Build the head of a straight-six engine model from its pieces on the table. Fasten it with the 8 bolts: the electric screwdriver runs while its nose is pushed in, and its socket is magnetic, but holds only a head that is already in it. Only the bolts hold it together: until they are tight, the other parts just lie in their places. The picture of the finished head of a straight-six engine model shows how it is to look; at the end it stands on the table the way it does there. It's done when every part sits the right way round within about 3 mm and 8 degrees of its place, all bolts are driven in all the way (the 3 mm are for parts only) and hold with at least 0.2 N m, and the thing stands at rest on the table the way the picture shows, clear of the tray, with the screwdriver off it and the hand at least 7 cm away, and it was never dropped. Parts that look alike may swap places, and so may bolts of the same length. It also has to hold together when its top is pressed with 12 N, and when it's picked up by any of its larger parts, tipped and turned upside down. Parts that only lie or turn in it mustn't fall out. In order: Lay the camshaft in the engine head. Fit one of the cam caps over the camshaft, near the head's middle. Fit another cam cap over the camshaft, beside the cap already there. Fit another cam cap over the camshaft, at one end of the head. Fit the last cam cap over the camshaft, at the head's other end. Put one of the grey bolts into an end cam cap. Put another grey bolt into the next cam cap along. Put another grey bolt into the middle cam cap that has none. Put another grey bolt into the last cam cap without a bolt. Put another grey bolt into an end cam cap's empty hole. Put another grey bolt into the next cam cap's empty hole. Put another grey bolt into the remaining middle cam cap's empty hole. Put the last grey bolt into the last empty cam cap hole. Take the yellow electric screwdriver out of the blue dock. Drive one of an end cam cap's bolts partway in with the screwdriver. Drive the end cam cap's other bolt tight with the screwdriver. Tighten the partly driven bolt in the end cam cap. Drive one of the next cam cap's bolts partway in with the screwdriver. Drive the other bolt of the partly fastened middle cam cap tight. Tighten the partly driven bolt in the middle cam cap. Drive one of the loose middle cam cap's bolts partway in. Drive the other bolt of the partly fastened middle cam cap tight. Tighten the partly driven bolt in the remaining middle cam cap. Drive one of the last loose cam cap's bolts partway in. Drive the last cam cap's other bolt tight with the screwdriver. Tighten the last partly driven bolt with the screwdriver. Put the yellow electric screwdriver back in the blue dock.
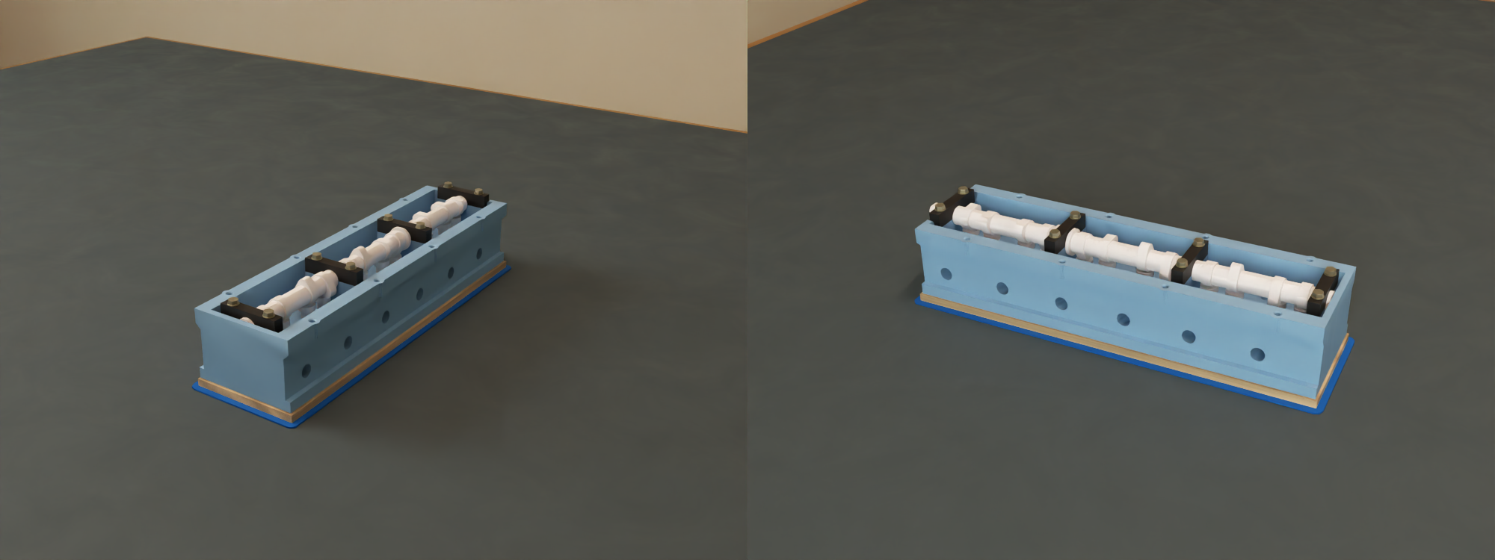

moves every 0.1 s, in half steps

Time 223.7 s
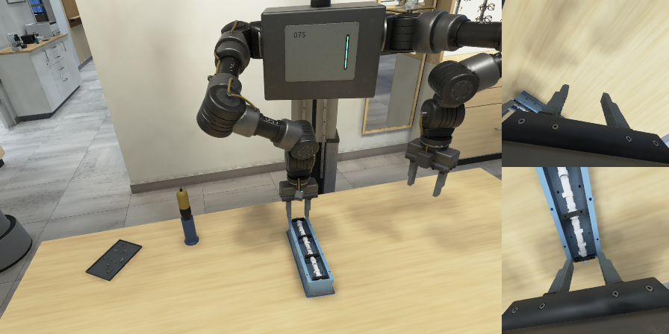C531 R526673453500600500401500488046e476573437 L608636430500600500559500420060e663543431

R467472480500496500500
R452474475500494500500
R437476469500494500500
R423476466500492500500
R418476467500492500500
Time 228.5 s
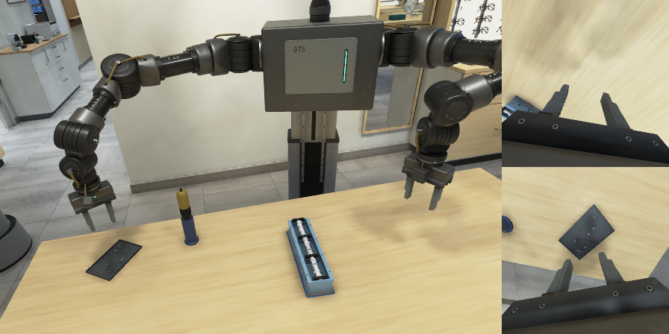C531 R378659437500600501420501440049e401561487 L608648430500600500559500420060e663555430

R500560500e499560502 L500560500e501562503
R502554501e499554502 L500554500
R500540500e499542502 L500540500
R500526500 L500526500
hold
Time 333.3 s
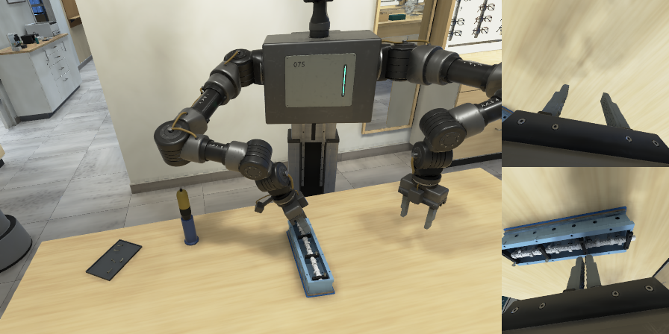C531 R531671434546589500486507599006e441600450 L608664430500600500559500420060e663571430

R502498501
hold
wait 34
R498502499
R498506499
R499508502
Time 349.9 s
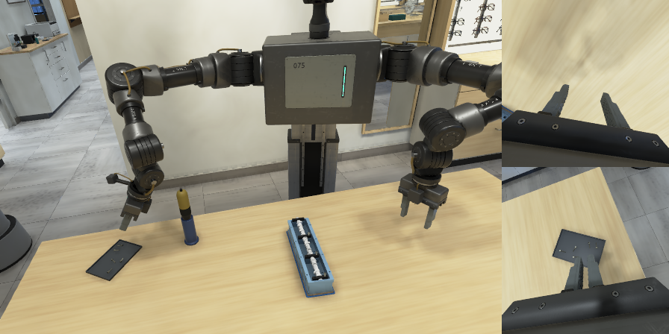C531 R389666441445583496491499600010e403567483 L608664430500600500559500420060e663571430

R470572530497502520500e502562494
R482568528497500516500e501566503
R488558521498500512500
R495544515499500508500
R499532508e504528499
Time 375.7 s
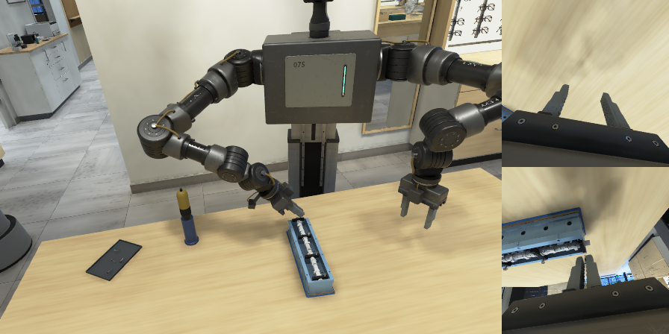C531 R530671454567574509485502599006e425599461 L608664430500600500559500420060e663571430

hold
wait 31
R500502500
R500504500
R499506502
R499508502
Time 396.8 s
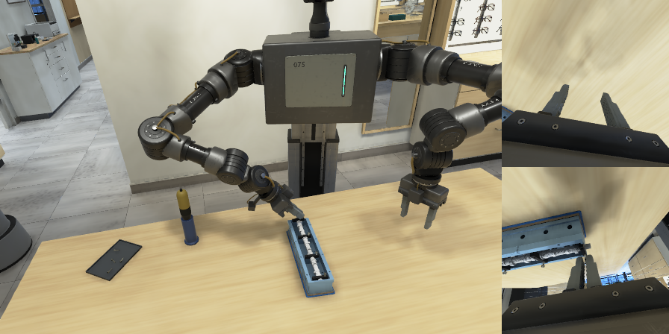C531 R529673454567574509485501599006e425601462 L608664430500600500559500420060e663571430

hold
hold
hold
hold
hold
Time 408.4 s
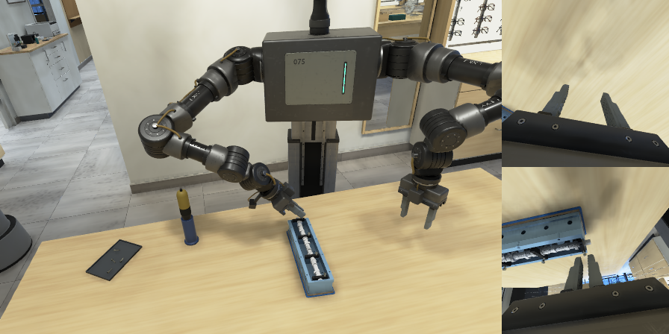C531 R530671454566574509486501599011e426598461 L608664430500600500559500419060e663570430

R499466502e501462503
R500460500e501456503
R502462501e501460503
R500462500e499462502
R500464500e500462500
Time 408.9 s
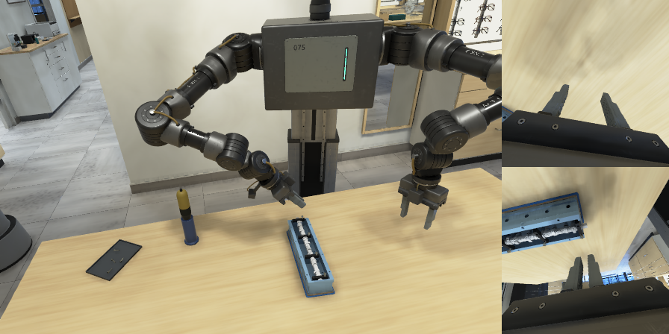C531 R530660454566574509486501599011e426588462 L608665430500600500559500420060e661567430

R500468500
R500472500e500474500 L500498500
R500480500
R500488500 L500496500
L499500502
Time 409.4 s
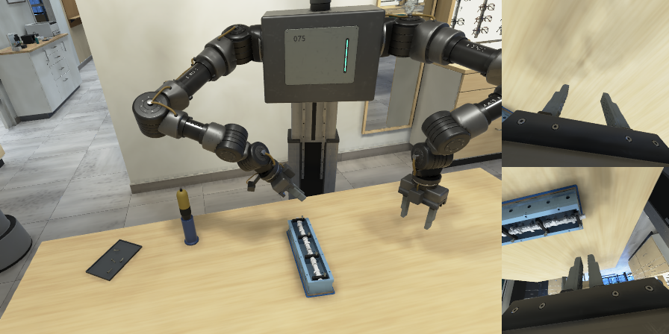C531 R530655454566574509486501599011e426583462 L608665430500600500559500419060e661565430

hold
hold
hold
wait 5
B500500502
R504500499 L504500501 B500500506
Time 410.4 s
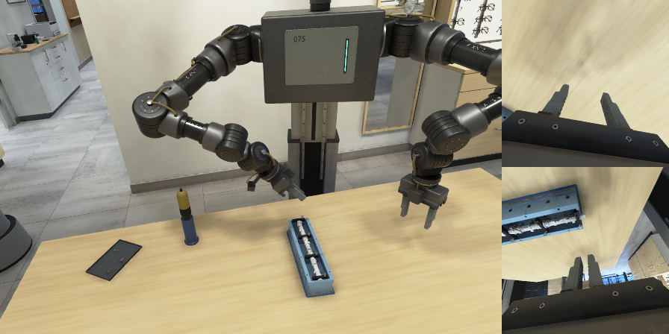C531 R530654454566574509485501599011e426583461 L608664430500600500560500420060e661565430

R509500499500498500500 L511500506500498500500 B499500513
R514500496500496500500 L518500510500494500500 B499500519
R517498495500494500500 L523500512500494500500 B499500525
R518498496500494500500 L523500512500494500500 B499500531
R518500498500494500500 L519500513500494500500 B498500537
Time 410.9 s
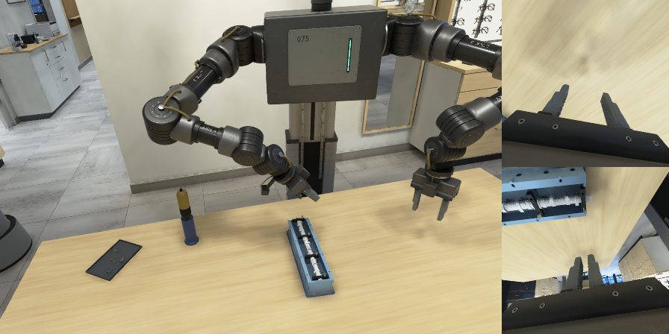C531 R542654452565574518473501596011e436583450 L622664439500600500570500428060e673565442

R515500499500494500500 L519500513500494500500 B498500542
R515500499498494499500 L519498513500496500500 B497500547
R517500500498496499500 L518498515500496500500 B497500552
R516500502500496500500 L516500514500496500500 B497500557
R514498503500496500500e520492490 L514500515500494500500 B497500561
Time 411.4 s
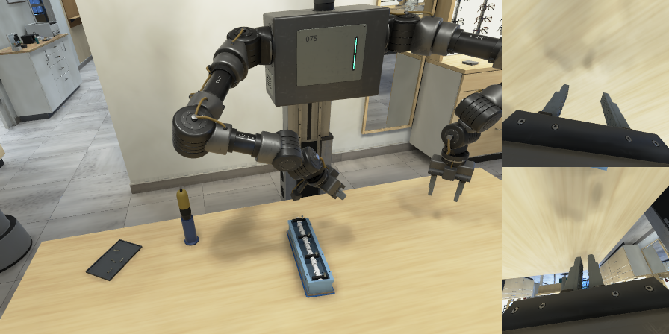C531 R560655453560574530453502588011e459583430 L641664457500600500583500444060e692565471

R513498500500496500500 L512500515 B497500565
R513500500500496500500 L510500514500496500500 B497500569
R511500504499496502500 L510500514500496500500 B496500573
R511498504500496500500 L510500514500496500500 B496500576
R509498505500496500500 L507500515 B496500579
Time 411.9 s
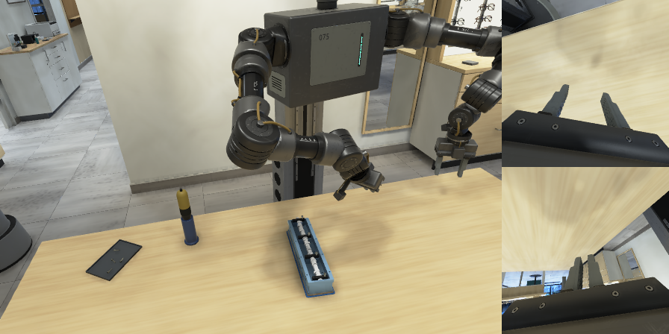C531 R587654461547574548427501568011e495582410 L663664492500600500597500474060e706565516

R509500505 L506500513500498500500 B496500581
R507500505500498500500 L505498510500496500500 B495500583
R505500504500498500500 L503498510 B495500586
R505500504 L500500511500498500500 B496500588
R505498504500498500500 L501500509 B496500588
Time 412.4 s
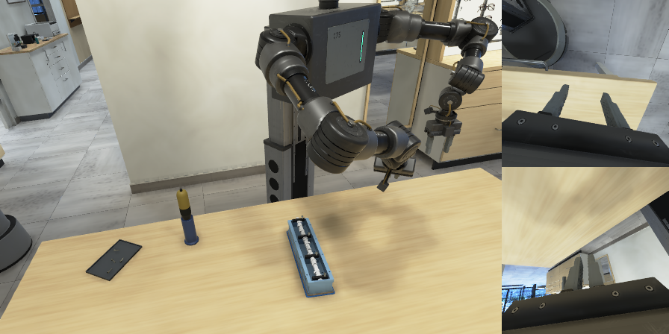C531 R610654479528574561409501541011e539582401 L672664533500600500600500508060e706565569

R503500503 L501500504 B495500588
B495500588
L497498501 B495500588
B496500587
R498498499 L501500498 B496500586
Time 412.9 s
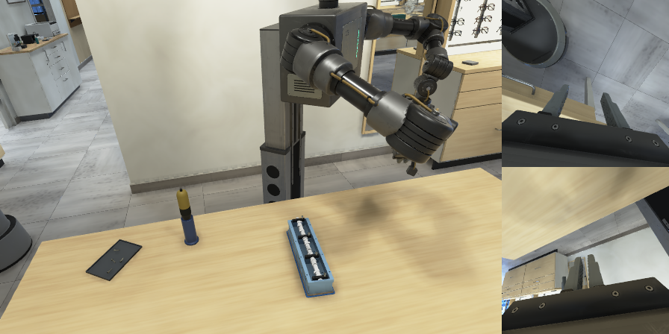C531 R626654503507574567400501509011e584582406 L667664573500600500592500539060e688565619

R499500497 L501500496 B496500583
R498500495 L500500494 B495500580
R496500494500502500500 L501498492500502500500 B495500579
R496498494 L501498490 B496500576
R496498492500504500500 L503498491500502500500 B497500572
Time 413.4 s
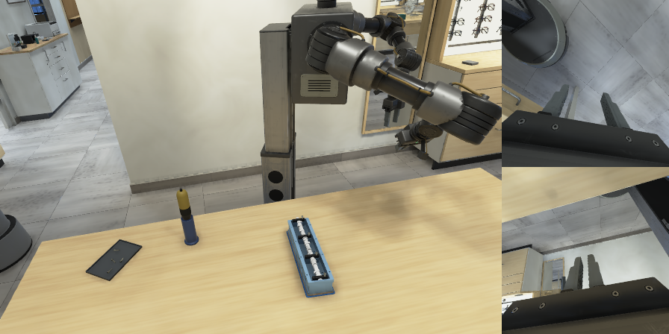C531 R632654526488574566402501481011e620582422 L653664605500600500578500563060e659565655

R500500489 L507500487500504500500 B497500568
R498502487500504500500 L509500486 B496500564
R498500489501504498500 L509500486501504498500 B496500558
R496498486501504498500 L510498484501504498500 B497500554
R496498486500504500500 L510498482500504500500 B498500550
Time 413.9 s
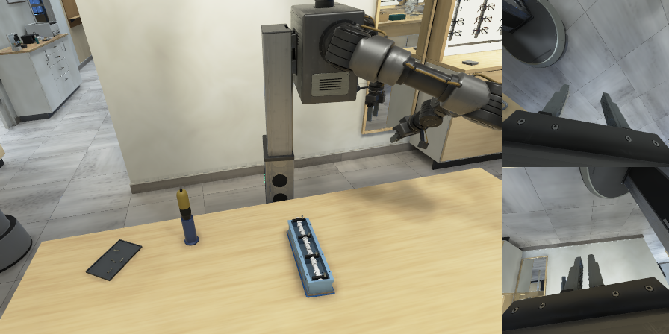C531 R633654542476574563407502463011e643583438 L638664624500600500564500577060e632565675

R501500485500504500500 L512500483500504500500 B498500544
R501500485500506500500 L514500484500506500500 B498500537
R500500483500506500500 L514500484500506500500 B498501532
R500500483500506500500 L514498484500504500500 B498501527
R500500483500504500500 L514500484500504500500e519494481 B498501521
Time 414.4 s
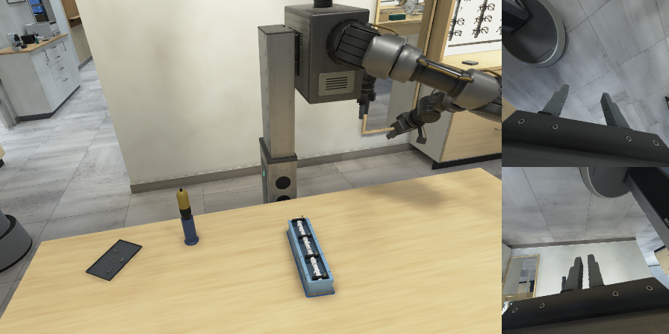C531 R632654549472574561410501456011e654583448 L630664631500600500558500582060e617566682

R500500483500504500500 L516500484500506500500 B499501515
R502500484500506500500 L517500483500506500500 B500501509
R502502484500506500500 L517500483500506500500 B499501504
R502500484500506500500 L516500484500506500500 B491501500
R498500487 L512498485 B479501499
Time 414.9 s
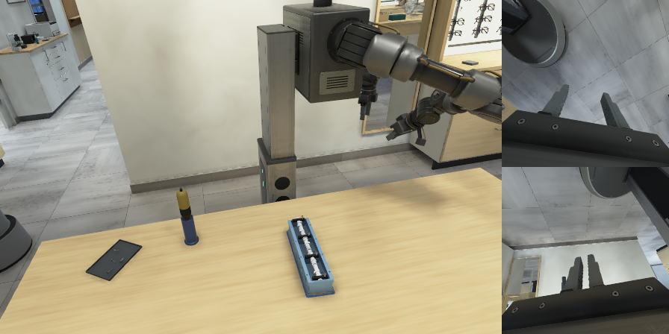C531 R630655546473574561409501459011e652582445 L632665628500600500561500579060e616565679

B465500503
R490496499 L487496500 B454500508
R489494507 L485498507501498498500 B445500507
R496498505 B440499506
B438499506
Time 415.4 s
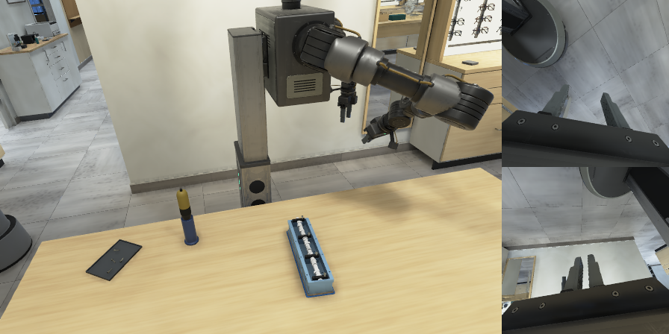C531 R605654543474574561409501459011e627583441 L607664624500600500561500580060e592565675

R501500496 B441499504
R502500494 L502498494 B447499503
R503500497 L504500495500502500500 B455499503
R504500499 L507502498 B466499502
R504502499 L507502498 B480499502
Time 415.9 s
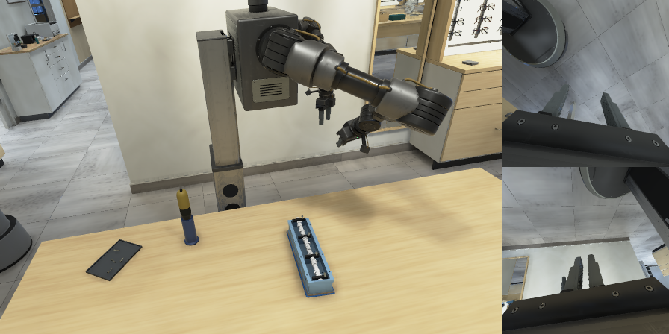C531 R578654538474574561409502459011e601582437 L579664620501600500561499579060e566565671

R507502498 B493499500
R506502494499502502500 L510504495499502502500 B501499493
R505502487499504502500 L517504487499504502500 B504499483
R501502479500506500500 L521500476500506500500 B505499473
R497500473503508499500 L521496471500508500500 B505499465
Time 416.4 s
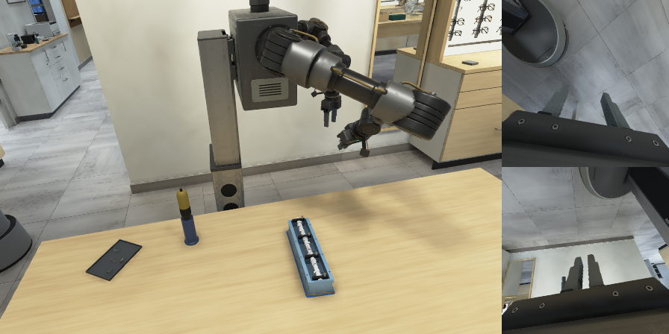C531 R580654531478574563406501466011e595582430 L587665612500600500567500574060e572566665

R495500471502508501500 L519496471500508500500 B506499458
R496500475500508500500 L518498474500508500500 B508498451
R498500482500508500500 L517502476500508500500 B510498444
R498500482500506500500 L516502478500506500500 B511498440
R495500483500506500500 L512500479500506500500 B512498434
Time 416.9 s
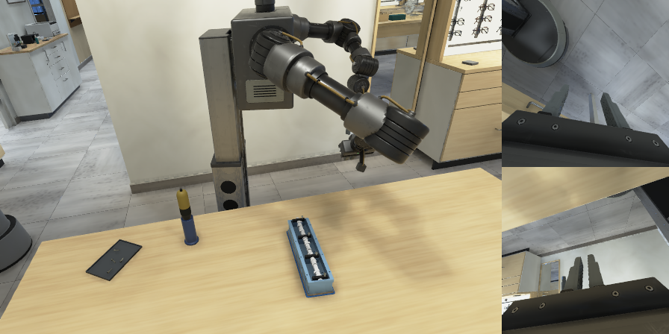C531 R580654508496574567400502492011e571582406 L609665584500600499584500554060e603566641

R493500483500506500500 L507498479 B512498429
R493500485 L505498479501504498500 B512498424
R494500487500504500500 L504500482501506498500 B513498422
R493500491500504500500 L503500486 B514498420
R496500494 L501500490 B514498419
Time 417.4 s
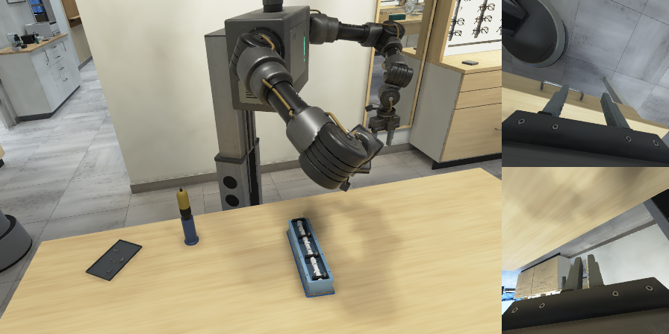C531 R573654484516574565403502523011e533582387 L624664548500600500597500526060e636566600

R497500497500502500500 L500500494500502500500 B513498419
L499498496 B513498419
L498498499 B513498419
B513498421
R502500501500498500500 L500500506500498500500 B512498426
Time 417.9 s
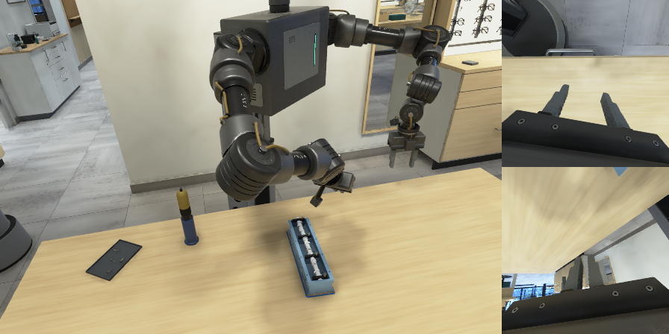C531 R559654459537574556416501554011e493582381 L628664502500600500600500492060e656566552

R507500505e515494499 L502500511 B512498430
R510498508500496500500 L503500516500496500500 B511498434
R510498508500496500500 L505500517500496500500e505494510 B509498441
R512500508500494500500 L506500519500494500500 B508498447
R514500507500494500500 L509498522500494500500 B507498454
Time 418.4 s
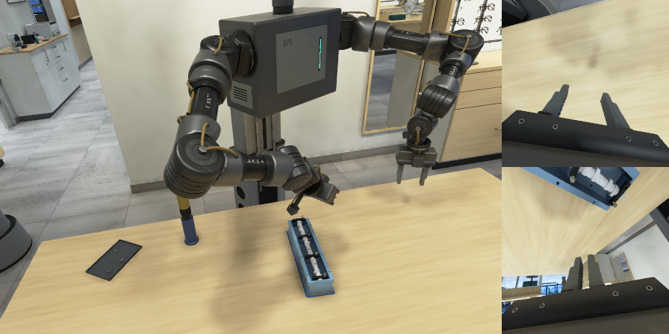C531 R549655448546574549427501568011e466582384 L624665478500600500597500475060e662566516

R516498508500494500500 L511498523500494500500 B506498460
R518498509500494500500 L512500526500494500500 B505498469
R520500509500494500500 L513500528500494500500 B503498477
R522500510500492500500 L513500530500492500500 B501498486
R522500510498492499500 L514500532500492500500
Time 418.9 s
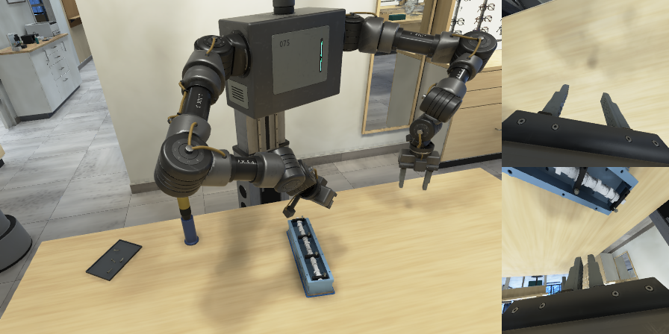C531 R548654445548574547429501571011e460582387 L624664472500600500596500472060e665566506

R520498509498492499500 L513500528500494500500
R514498507 L510500520500494500500
R509500503500496500500 L506500513
L502500507
R502500501
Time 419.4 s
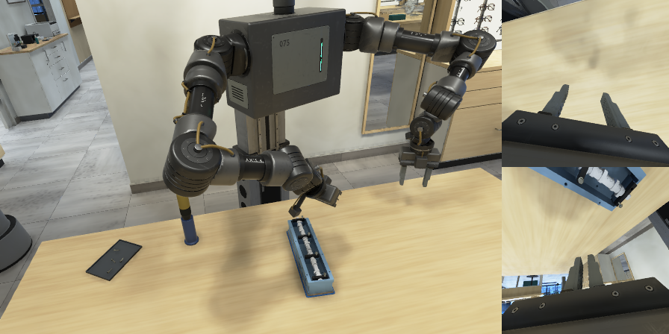C531 R550654446547574548427502568011e464582387 L626664476500600500597500474060e667566510

L499500502
L501500503
L501500503
hold
B500500500
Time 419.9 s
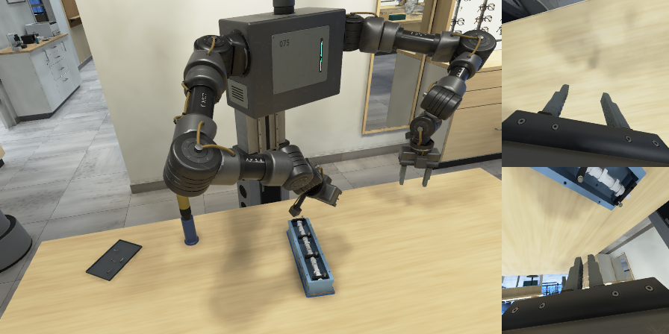C531 R550654446547574548427502568011e464582387 L626664476500600500597500474060e667566510

hold
hold
hold
hold
hold
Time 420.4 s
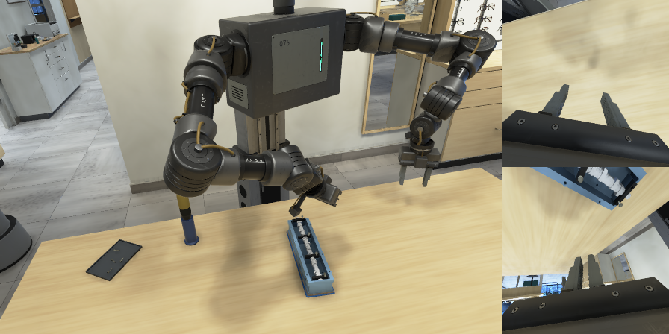C531 R550654446547574548427502568011e464582387 L626664476500600500597500474060e667566510

hold
hold
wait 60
R500498500
R500494500
R500490500
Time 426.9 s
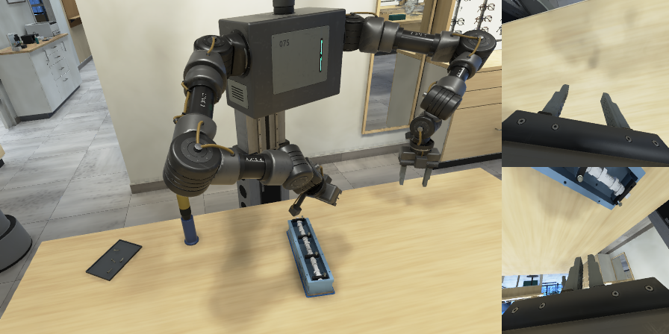C531 R550654446547574548427502568011e464582387 L626664476500600500597500474060e667566510

R500488500
R493486495498500499500
R487484489496498499500
R474488476492496497500
R463494466489494494500
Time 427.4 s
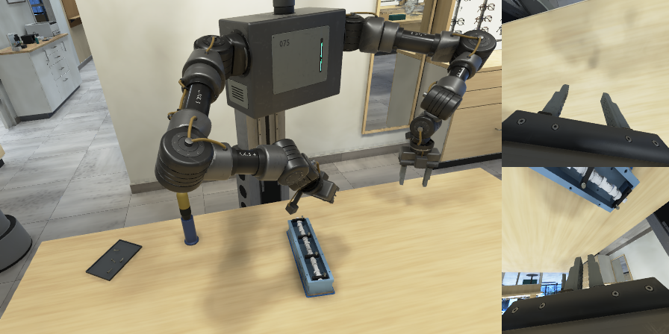C531 R547650443547575546426506567011e461579386 L626664476500600500597500474060e667566510

R448502456486492493500
R434506451482490491500
R424510450477488492500
R417514452475488491500e410476519
R412516456474486491500
